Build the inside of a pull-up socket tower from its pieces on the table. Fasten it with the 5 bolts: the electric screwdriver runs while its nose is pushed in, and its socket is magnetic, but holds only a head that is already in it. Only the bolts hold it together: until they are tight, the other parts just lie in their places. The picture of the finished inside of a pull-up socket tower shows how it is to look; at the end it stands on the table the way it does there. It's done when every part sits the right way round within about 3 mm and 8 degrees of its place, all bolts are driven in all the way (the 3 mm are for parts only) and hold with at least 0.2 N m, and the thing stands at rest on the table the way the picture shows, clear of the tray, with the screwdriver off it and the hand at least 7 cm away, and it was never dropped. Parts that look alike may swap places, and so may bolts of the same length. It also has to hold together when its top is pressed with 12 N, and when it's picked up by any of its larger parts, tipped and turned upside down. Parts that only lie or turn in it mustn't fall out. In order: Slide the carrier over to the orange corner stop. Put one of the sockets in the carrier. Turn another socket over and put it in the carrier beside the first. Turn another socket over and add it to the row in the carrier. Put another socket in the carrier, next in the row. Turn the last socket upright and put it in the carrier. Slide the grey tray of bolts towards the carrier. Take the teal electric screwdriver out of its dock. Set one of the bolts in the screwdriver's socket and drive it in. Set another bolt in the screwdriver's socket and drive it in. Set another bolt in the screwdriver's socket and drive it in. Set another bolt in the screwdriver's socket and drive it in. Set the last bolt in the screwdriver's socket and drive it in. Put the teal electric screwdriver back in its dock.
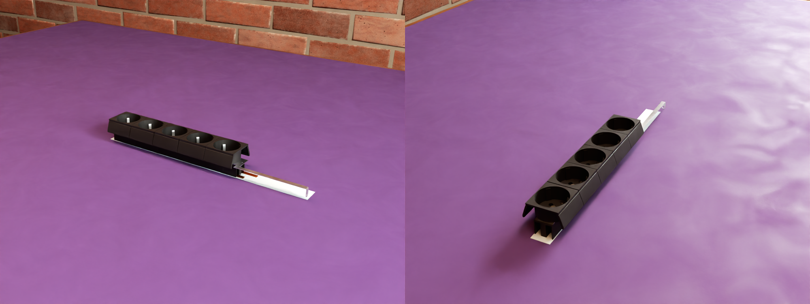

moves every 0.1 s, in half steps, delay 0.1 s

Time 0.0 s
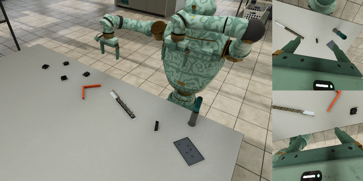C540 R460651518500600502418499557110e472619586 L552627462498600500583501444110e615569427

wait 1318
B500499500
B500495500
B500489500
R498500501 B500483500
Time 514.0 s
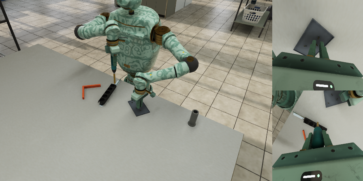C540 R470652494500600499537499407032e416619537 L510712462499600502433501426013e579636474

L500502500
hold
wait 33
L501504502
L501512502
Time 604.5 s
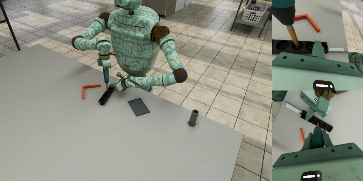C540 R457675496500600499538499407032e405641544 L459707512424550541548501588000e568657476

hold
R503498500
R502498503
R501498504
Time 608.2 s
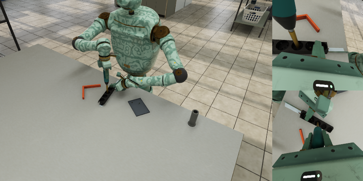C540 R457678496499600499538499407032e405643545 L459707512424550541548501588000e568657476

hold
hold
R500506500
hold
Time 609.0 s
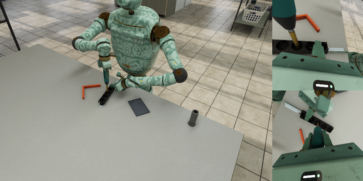C540 R457678496499600499538499407032e406643544 L459707512424550541548501588000e568657476

hold
hold
hold
hold
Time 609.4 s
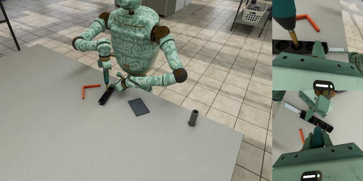C540 R457678496499600499538499407032e406643544 L459707512424550541548501588000e568657476

hold
hold
hold
hold
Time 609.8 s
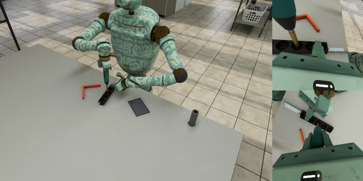C540 R457678496499600499538499407032e406643544 L459707512424550541548501588000e568657476

R500506500
hold
hold
R501506502
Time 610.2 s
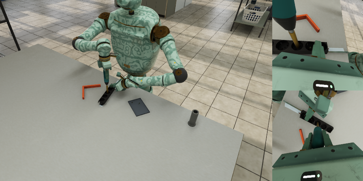C540 R457678496499600499538499407032e406643544 L459707512424550541548501588000e568657476

hold
R500506500
hold
R500506500
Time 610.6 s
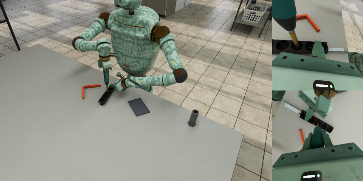C540 R457678496499600499538499407032e406643544 L459707512424550541548501588000e568657476

hold
hold
R500506500
hold
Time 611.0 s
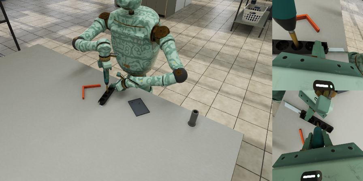C540 R457678496499600499539499408032e406643544 L459707512424550541548501588000e568657476

hold
hold
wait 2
R498500501
R498496501
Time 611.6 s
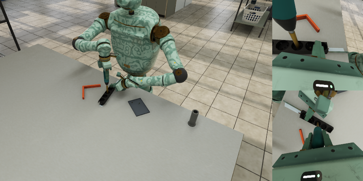C540 R457678496499600499538499407032e406643544 L459707512424550541548501588000e568657476

R500496500
hold
R501500502
hold
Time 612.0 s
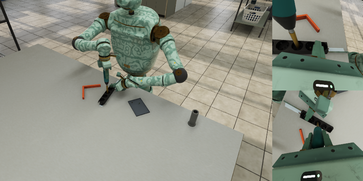C540 R457678496499600499538499407032e406643544 L459707512424550541548501588000e568657476

hold
hold
hold
hold
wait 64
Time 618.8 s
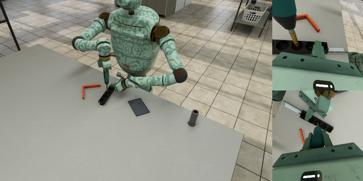C540 R457678496499600499538499407032e405643544 L459707512424550541548501588000e568657476

hold
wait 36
R500498500
R500494500
R500488500
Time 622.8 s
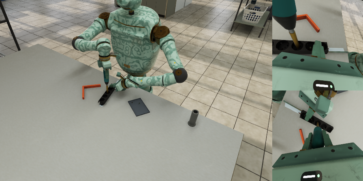C540 R457678496499600499538499407032e405643544 L459707512424550541548501588000e568657476

R501482502
R501480502
R497478500
R497466500 L502498499
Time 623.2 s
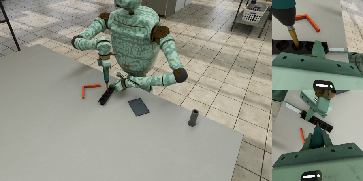C540 R457675496500600499538499407032e405640544 L459707512424550541548501588000e568657476

R497448500 L508488497
R506432498 L519472488
R519424492e518440484 L537458479
R536428482 L557454466492504499500
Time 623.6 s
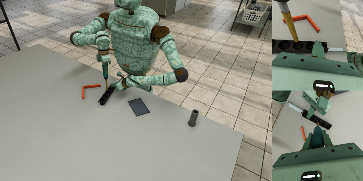C540 R457665496500600499537499407032e404631543 L461704511424551541548501588000e570655475

R552442472 L572462452475514497500
R553458471 L576478448457526493500
R540474479 L569498452440538491500
R521486488 L560512456432548487514
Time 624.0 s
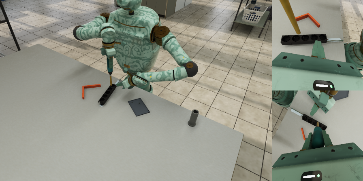C540 R466653491499600500538500407032e414621538 L475697502429559538556514582000e583645477

R508494497 L557518456432554484513
L556518454435560482500
L557518456438564480500
L557518456443568476500e486478488
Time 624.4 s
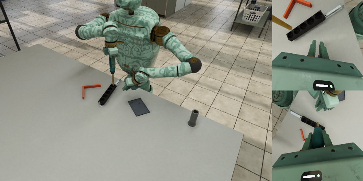C540 R469652489500600499538499407032e417619537 L487700493448581528582538543013e585639477

L558516455448570475500
L558514455452572471500
L558516457459574466500
L555522460466570466500
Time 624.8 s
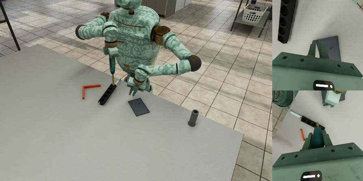C540 R469652489500600499538499407032e417619537 L499704483474596513595528485013e583636475

L547534466474560470500
L537540476483544478500
L520538490491522489500
L506526498
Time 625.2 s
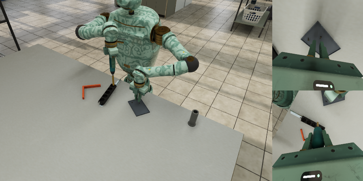C540 R469652489500600499538499407032e417619537 L509710476496600500582503443013e579637474

L500512500499502498500
L498502501
L500500503500500500500
hold
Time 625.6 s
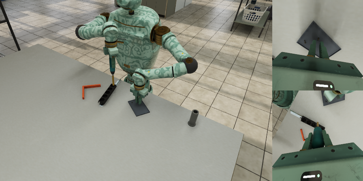C540 R469652489500600499538499407032e417619537 L510714475498600499580501440013e578638474

hold
L500498500
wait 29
L500504500
L500510500
L501514502
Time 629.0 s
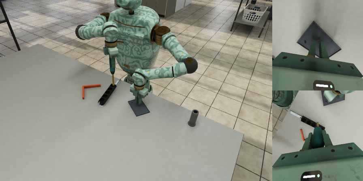C540 R469652489500600499538499407032e417619537 L509714475498600499580501440013e578638474

L501514502
L501512502
L501508502
hold
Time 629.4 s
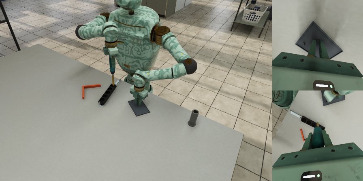C540 R469652489500600499538499407032e417619537 L510717475498600499580501440013e578640474

L500500500
L500500500500500500487
hold
hold
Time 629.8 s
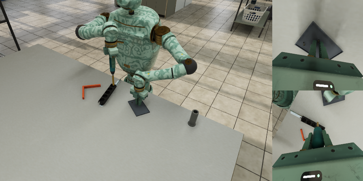C540 R469652489500600499538499407032e417619537 L509717475498600499580501440002e578640474

hold
hold
hold
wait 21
L501494502
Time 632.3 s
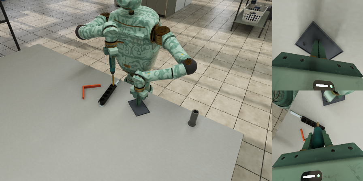C540 R469652489500600499538499407032e417619537 L510717475498600499580501440002e578640474

L501484502
L497462502498506501500
L492438503496516505500
L484434502493538511500
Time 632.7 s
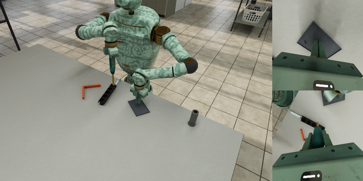C540 R469652489500600499538499407032e417619537 L509712475497600498578501438002e579639474

L474454502488564520500
L465476504482580522500
L465492504476584524500e519502511
L464496505470584523500
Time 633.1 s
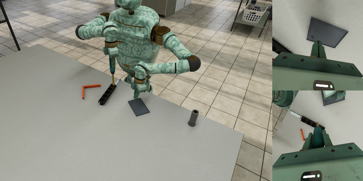C540 R469652489500600499538499407032e417619537 L504704476482598493542501409002e582636475

L464498505466584521500
L465498504462582519500
L465498504458580518500
L464498505454576516500
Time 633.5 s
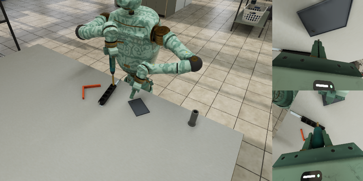C540 R469652489500600499538499407032e417619537 L496703476461591486485478404002e586638477

L464496505448574515500
L465496507444574513500
L469496509441570513500
L470496511437568511500
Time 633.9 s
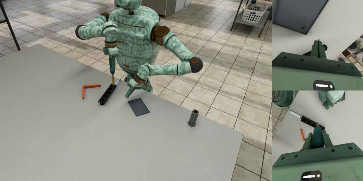C540 R469652489500600499538499407032e417619537 L488703477444580479444444439002e588640479

L473494514435564508500
L472494517431560508500e500514503
L475494520428556508500
L479494522424552506500
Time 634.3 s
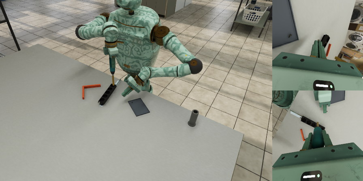C540 R469652489500600499538499407032e417619537 L482702480428564473433426501002e588643480

L481494525422548505500
L482494526421544503500
L483492531418540503500
L485492532416534502500
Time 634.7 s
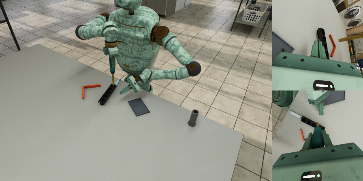C540 R469652489500600499538499407032e417619536 L478701485417545468446443562002e588649481

L485490532416530502500e480530500
L477488526423524502500
L463486508443516501500
L458488498463510501500
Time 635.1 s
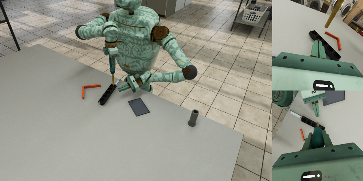C540 R469652489500600499538499407032e417619536 L474699492410525465461488591002e584655482

L465492491483504501500
L479496493
hold
hold
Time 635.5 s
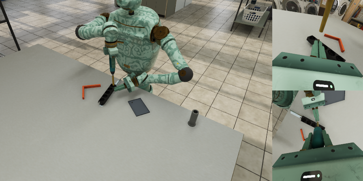C540 R469652489500600499538499407032e417619536 L468698490409521465464498593002e578658480

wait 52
R501506502
R502520503
R504526505
R502522503 L498498501
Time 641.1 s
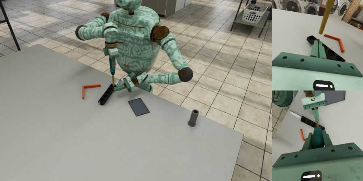C540 R469654489500600499538499407032e417621536 L468698490409521465464498593002e577658480

R501514502
R501506502
R501502502 L501498502
R500500500
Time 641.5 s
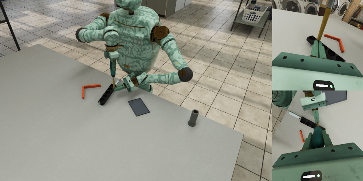C540 R469658489500600499538499407032e417624536 L468698490409521465464498593002e577658479

R500500500
R501500502
hold
hold
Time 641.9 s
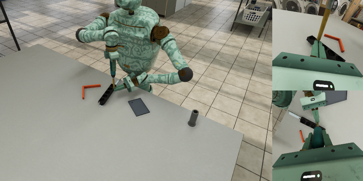C540 R469658489500600499538499407032e417624536 L468698490409521465464498593002e577658479

hold
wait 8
L500498500498500501500
hold
hold
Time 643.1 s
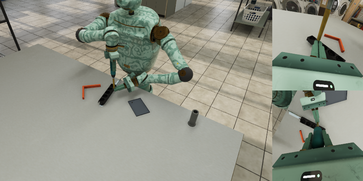C540 R469658489499600499538499407032e417624536 L468698490409521465464498593002e577658480

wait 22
R498496501
hold
hold
R501498502
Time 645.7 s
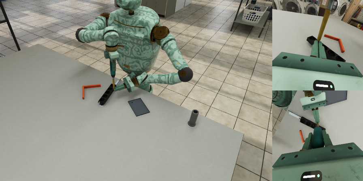C540 R469658489499600499538499407032e417624536 L468698490409520465464498593002e577658480

hold
R501500502500504500500
R501500502499518498500
R500500500499532498500e497498502
R500498500500538500500
R501500502500540500500 L500496503
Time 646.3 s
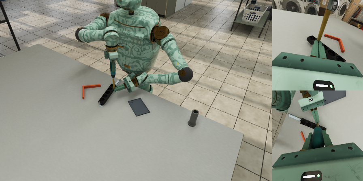C540 R469658489499600499526499403032e417624537 L468698490409521465464498593002e577658480

R501500502499540498500
R498500501499540498500
R500500500499540498500
R501500502499540498500
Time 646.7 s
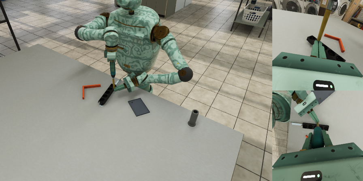C540 R469658489500600499497499400032e416620537 L468698490409521465464498593001e577657480

R501500502498540501500
R501500502498540501500e497494502
R500500500499540498500
R500500500499538498500
